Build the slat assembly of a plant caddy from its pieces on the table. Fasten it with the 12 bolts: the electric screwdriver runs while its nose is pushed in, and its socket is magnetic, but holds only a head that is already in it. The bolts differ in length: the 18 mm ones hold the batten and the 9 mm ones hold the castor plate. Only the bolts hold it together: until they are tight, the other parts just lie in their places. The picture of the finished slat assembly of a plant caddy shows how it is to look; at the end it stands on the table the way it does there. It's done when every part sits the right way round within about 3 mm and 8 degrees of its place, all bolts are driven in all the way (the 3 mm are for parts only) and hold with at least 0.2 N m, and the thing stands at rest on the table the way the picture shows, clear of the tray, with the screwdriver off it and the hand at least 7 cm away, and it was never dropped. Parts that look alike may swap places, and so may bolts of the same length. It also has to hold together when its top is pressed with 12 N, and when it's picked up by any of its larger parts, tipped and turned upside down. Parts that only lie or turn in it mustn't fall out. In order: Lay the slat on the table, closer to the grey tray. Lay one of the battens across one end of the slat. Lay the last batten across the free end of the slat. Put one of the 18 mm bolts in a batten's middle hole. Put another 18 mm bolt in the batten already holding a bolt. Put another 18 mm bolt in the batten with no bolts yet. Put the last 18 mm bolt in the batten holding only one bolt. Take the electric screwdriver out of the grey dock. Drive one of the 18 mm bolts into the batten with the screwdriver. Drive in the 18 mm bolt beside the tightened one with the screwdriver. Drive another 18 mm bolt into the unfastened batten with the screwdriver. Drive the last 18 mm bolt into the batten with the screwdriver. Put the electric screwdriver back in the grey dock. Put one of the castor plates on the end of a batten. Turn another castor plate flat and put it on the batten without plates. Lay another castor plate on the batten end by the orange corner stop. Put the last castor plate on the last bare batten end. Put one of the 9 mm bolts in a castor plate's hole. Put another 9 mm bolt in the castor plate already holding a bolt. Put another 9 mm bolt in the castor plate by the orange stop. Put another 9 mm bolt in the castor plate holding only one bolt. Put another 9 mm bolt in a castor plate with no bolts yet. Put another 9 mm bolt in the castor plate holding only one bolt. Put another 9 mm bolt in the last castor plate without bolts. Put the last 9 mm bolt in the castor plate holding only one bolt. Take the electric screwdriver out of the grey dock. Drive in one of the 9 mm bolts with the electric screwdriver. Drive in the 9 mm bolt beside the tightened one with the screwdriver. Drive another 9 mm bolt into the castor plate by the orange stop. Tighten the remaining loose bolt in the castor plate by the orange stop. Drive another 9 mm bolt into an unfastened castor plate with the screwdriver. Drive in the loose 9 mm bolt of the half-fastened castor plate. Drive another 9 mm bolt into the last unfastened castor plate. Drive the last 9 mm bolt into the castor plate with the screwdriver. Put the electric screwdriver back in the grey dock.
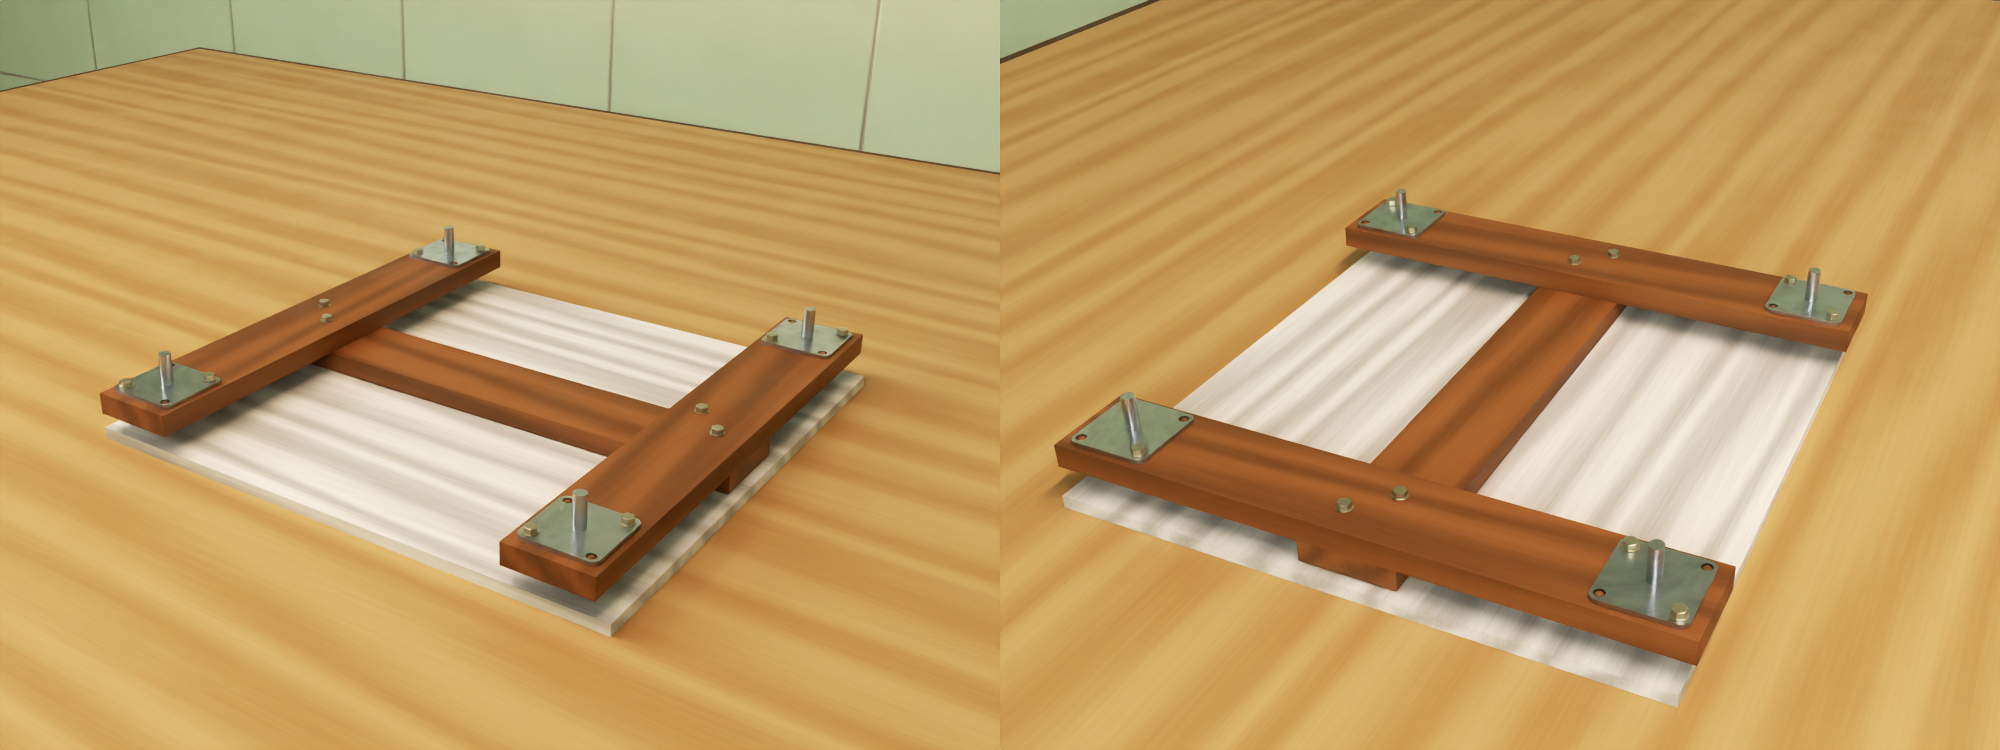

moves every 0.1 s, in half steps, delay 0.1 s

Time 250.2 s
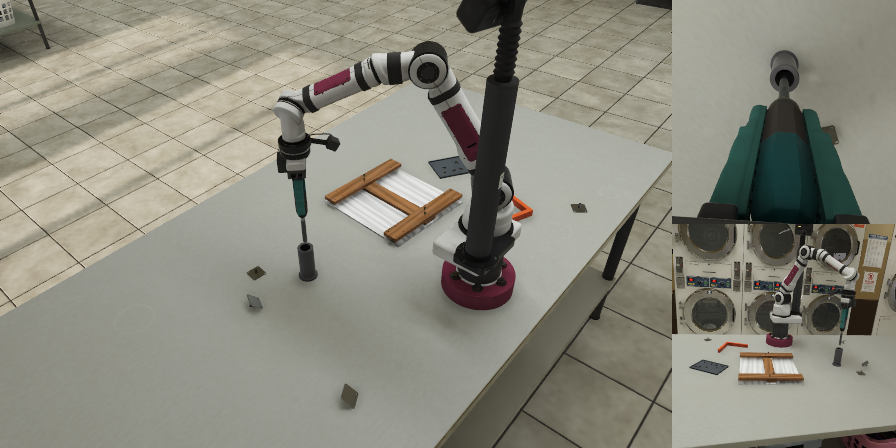C539 R471693504499600500503500400027

R535494549501516498500
R552498564501522498500
R562500575501526498500
R572502578500530500500
R578504579501532498500
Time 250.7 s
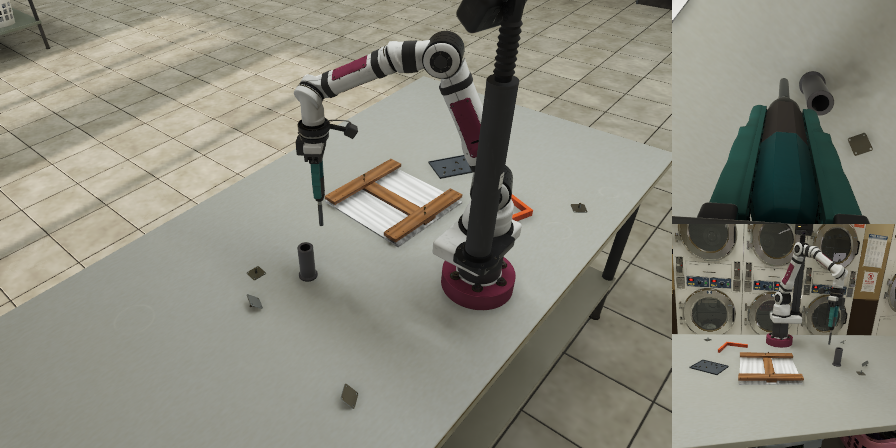C539 R483693519499600500486499401027

R580506575501532498500
R582508572502532496500
R586512567502532496500
R589516562504534497500
R590518556503536499500
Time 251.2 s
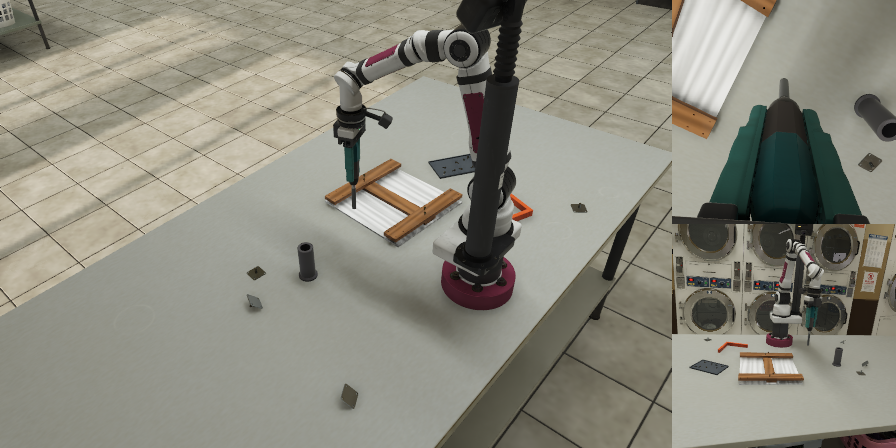C539 R504695537499600499459499409027

R591520550501536498500
R594526544501536498500
R597530539502536496500
R597532535502536496500
R597532530502538496500
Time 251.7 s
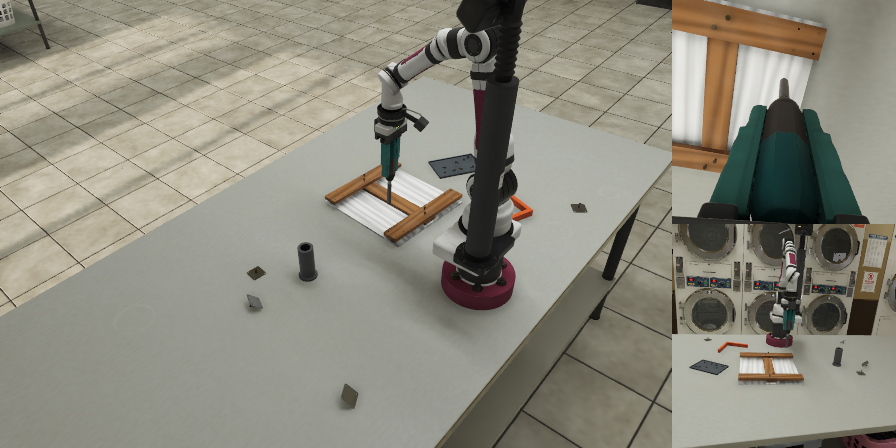C539 R527702549498600500432499426027

R593532526501536498500
R582530517501532498500
R562524511500524496500
R537514507500514496500
R517506502501506498500
